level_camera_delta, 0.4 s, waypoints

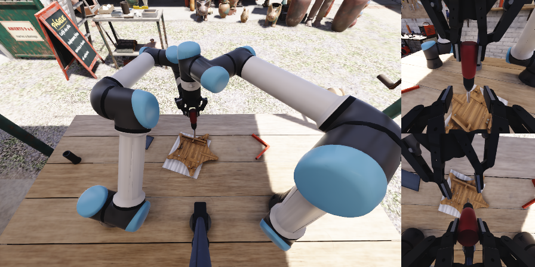R -35 527 501, 1 100 -2, 100 -1 6, 34. L -51 580 565, 26 31 -91, -96 0 -27, 57. Camera 855, 0 81 59, 100 0 0

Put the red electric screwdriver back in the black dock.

R500499500500500500466 L517524436498500498500
